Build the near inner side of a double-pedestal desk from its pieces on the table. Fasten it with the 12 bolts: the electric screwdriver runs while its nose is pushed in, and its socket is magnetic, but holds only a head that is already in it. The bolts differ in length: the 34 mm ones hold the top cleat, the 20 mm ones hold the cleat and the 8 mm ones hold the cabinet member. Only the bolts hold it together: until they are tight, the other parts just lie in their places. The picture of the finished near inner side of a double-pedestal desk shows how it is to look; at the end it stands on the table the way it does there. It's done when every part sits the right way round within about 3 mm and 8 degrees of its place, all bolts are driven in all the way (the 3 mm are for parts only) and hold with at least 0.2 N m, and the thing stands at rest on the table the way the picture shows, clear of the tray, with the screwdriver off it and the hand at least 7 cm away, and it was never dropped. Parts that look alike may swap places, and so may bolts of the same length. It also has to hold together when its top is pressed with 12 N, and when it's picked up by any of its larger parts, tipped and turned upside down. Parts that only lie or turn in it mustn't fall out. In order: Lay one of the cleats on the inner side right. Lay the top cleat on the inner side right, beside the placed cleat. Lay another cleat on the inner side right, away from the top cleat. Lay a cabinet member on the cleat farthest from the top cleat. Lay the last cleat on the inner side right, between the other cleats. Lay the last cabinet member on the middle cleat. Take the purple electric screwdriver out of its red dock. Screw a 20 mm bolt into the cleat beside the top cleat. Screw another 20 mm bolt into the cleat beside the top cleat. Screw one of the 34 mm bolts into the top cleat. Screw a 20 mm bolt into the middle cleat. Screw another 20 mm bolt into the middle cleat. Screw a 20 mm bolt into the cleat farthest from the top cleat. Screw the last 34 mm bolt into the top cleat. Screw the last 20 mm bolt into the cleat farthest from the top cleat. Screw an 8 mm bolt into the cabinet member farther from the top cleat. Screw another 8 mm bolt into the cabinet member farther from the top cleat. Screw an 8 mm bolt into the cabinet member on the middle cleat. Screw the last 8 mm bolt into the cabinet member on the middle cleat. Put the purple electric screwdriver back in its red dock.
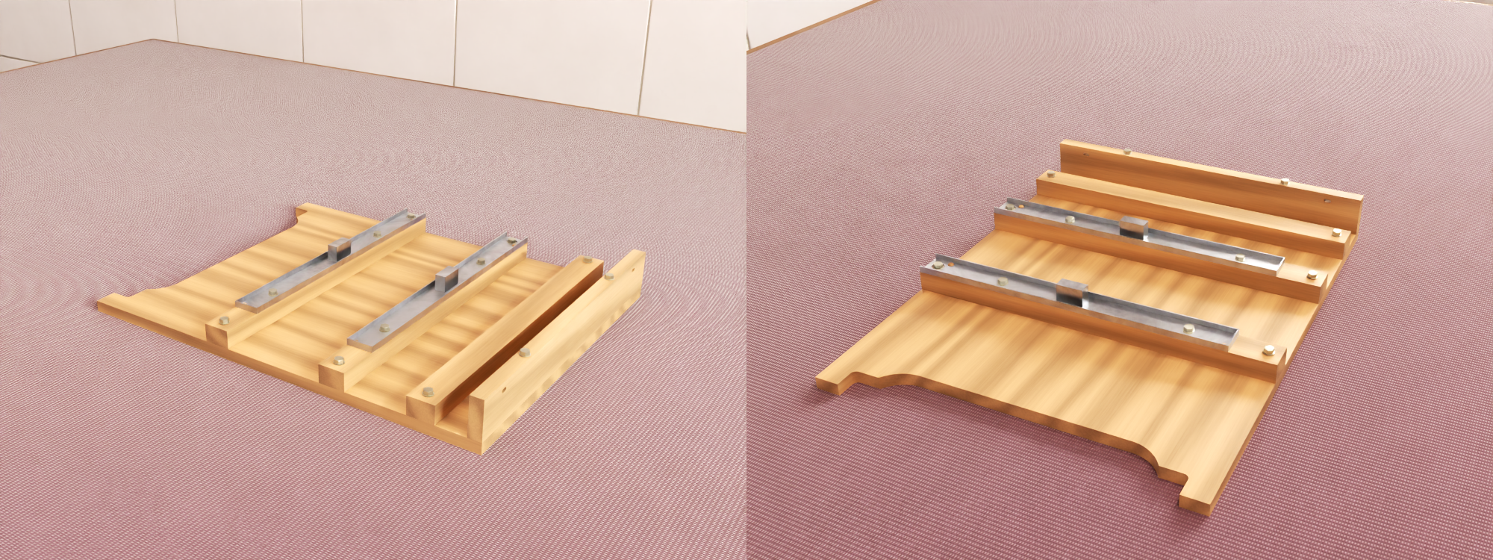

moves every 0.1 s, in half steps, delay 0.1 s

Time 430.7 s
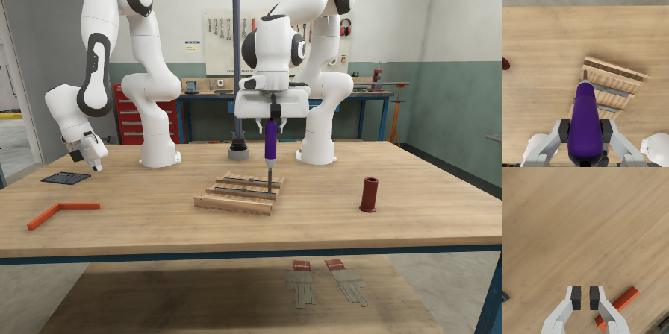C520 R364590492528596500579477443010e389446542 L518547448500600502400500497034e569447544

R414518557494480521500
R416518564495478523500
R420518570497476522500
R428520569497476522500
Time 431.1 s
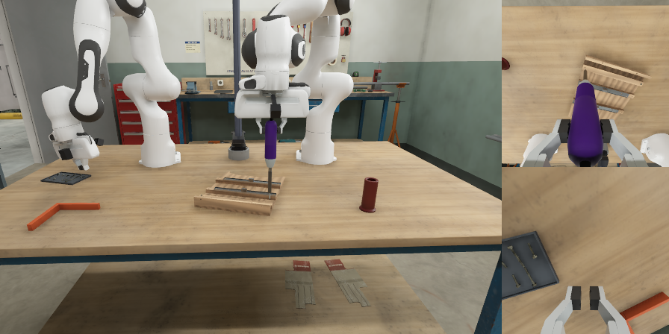C520 R348593502516599499589485456010e386446542 L518547448500600502400500497034e569447544

R436524560498480520500
R450526547499484517500
R467528533500488513500
R484524516
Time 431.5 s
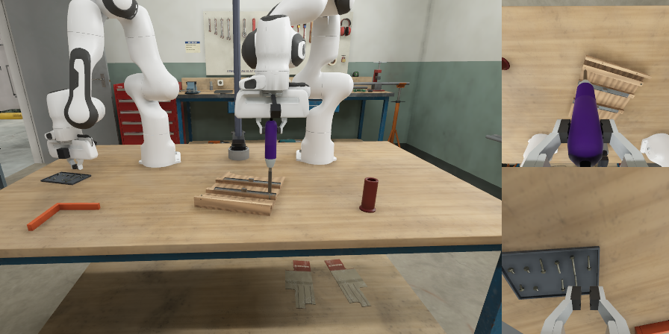C520 R335597515503600498596497471010e380449538 L518547448500600502400500497034e569447544

R494518506
hold
R500504500
hold
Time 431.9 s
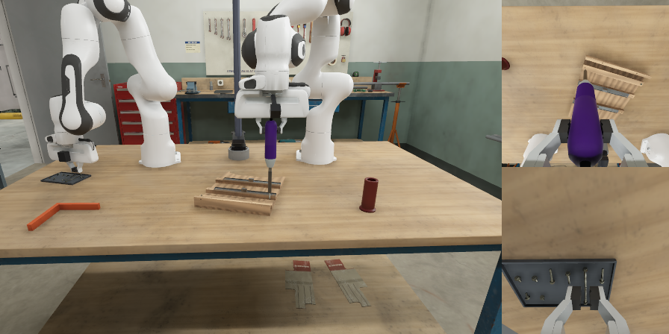C520 R333601517500600498596499474010e375452535 L518547448500600502400500497034e569447544

hold
hold
hold
hold
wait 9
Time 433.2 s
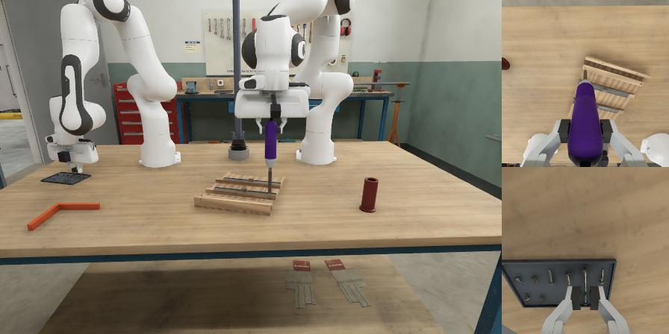C520 R333601517500600499596500473010e375452534 L518547448500600502400500497034e569447544

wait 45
R501500502 L500500500
R499502504501500502500 L503502501
R499508504 L503506501
R501514502 L502506499
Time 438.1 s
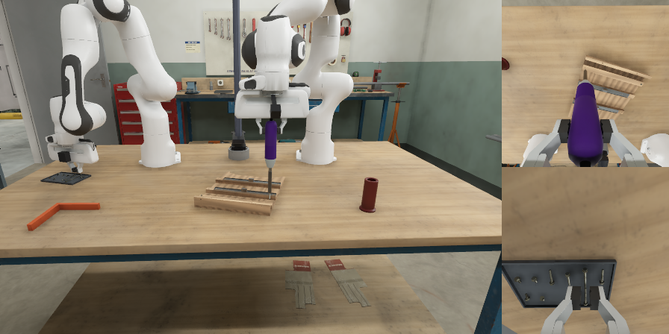C520 R333601517499600499596500473010e375452534 L518548448500600502400500497034e569447544

R499516498 L500508500
R499516498 L499510498
R500516500 L499512498
R500512500 L500510500
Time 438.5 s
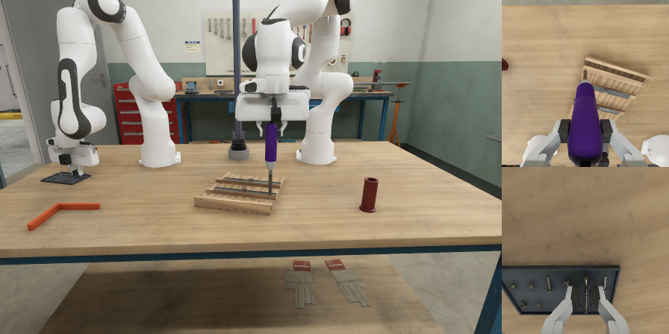C520 R333605518499600499596501473010e369455532 L518550447500600502400500497034e569448542

R500508500 L500506500
R500504500 L500504500
L500504500
R500500500498500501490
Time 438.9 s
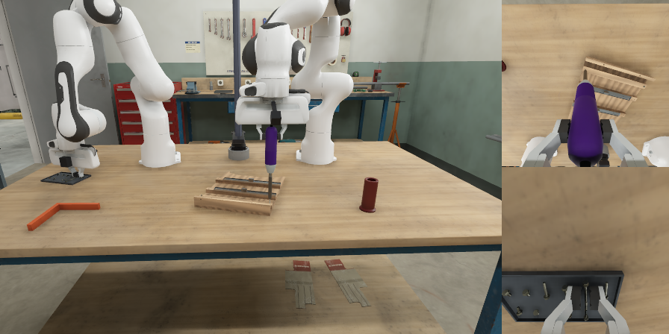C520 R333606518499600499596500473010e368456532 L518552447500600502400500497034e569448541

hold
R500500500500500500500
hold
hold
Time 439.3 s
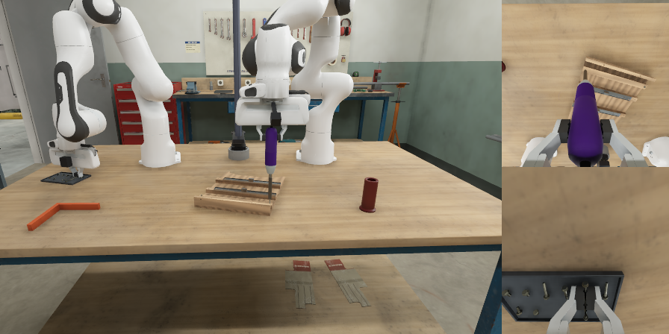C520 R333606518499600498596501473002e367456532 L518552447500600502400500497034e569448541

R500500500 L500498500
hold
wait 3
Re486498520
hold
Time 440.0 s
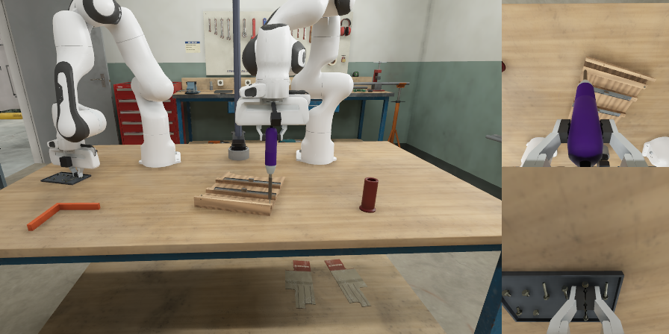C520 R332606518499600499596501473002e367456533 L518552448500600502400500497034e569448541

hold
hold
L500498500
hold
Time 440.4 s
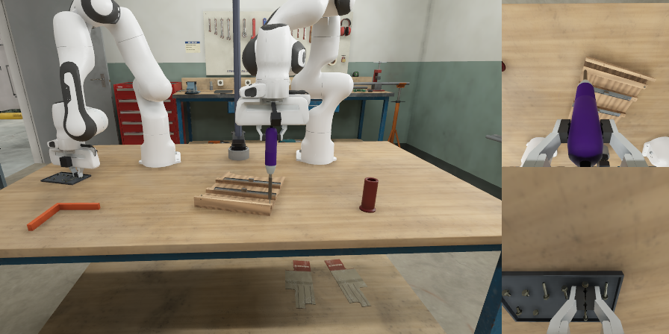C520 R333606518499600498596501473002e366455535 L518552448500600502400500497034e569448541

hold
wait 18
R500498500 L500500500
R502494499 L500502500
R501484497 L500506500
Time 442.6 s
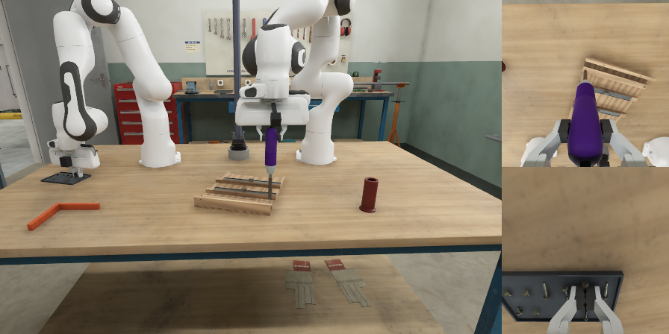C520 R333606518499600498596501473002e366455535 L518552447500600502400500497034e569448541

R504474494500502500500 L500508500
R516466484499506496500 L502510499
R532464476499512492500 L502510499
R552468461500518487500 L500510500
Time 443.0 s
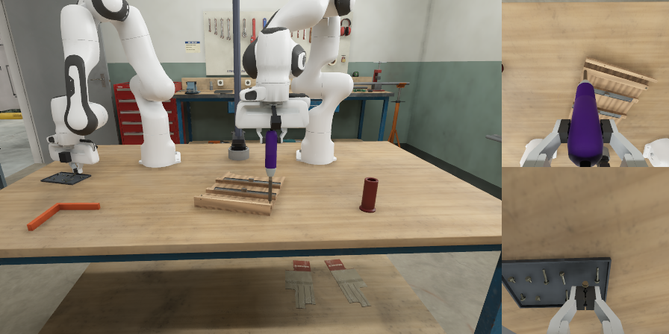C520 R335601515501600498595499470002e373452536 L518555447500600502400500497034e569448540

R569474449501522483500 L500508500
R578480444500524481500 L501510502
R581480441499526479500 L501510502
R583484440500526477500 L501510502
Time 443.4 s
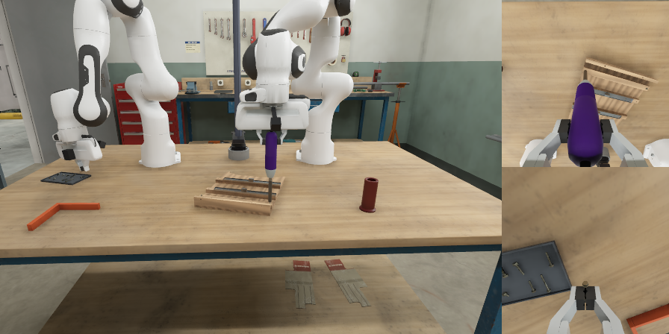C520 R352595503513599496587487452002e386447541 L518555447500600502400500497034e569449539

R583490440500526477500
R587492445503524478500 L501508502
R591492450503522478500
R593492451505522477500 L501510502
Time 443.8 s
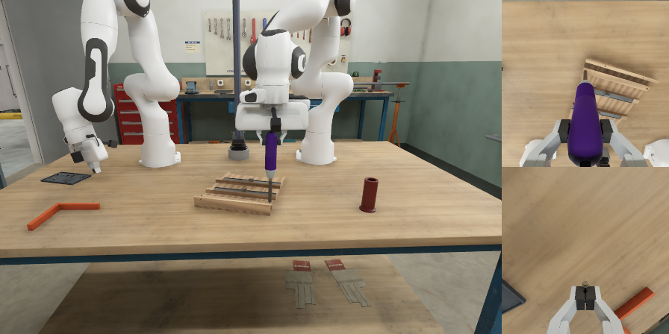C520 R367593493526596495575477438002e389446541 L518556447500600502400500497034e569449539

R594494453505522477500
R595492455507522477500
R595490457507520477500
R594490459509520478500
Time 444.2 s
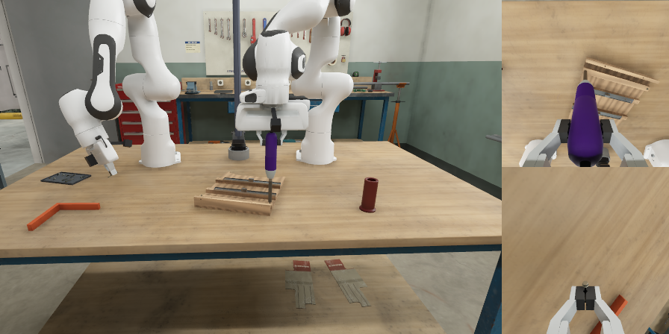C520 R390591483541591494557469424002e394446539 L518556447500600502400500497034e569449539

R595490463511518477500
R598490464511518475500
R601490468511518475500 L501508502
R604490471513516477500 L501510502
